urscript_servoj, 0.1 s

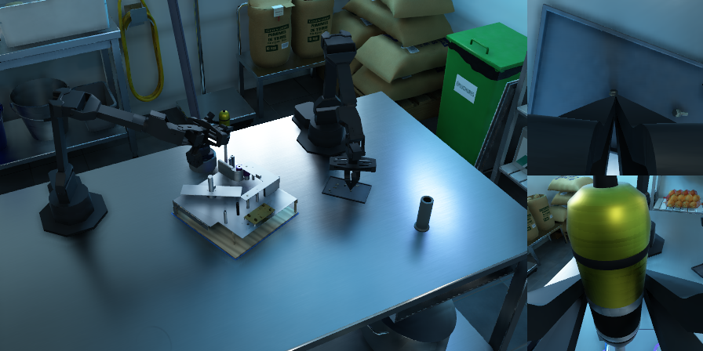R joints 64 7 104 81 47 80, 151 42 240, -38 86 -35, 92 40 0, 34. L joints 14 4 128 0 48 164, 355 396 20, 0 1 -100, -51 -86 -1, 0. Camera 1635 -504 1308, -71 32 -63, 42 91 -1
servoj([1.1090, 0.1241, 1.8112, 1.4167, 0.8175, 1.4003]) # right
rq_move(123) # right
servoj([0.2495, 0.0675, 2.2298, -0.0077, 0.8410, 2.8550]) # left
rq_move(255) # left

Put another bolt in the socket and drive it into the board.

rq_move(142) # right
servoj([0.2524, 0.0695, 2.2162, -0.0083, 0.8563, 2.8570]) # left
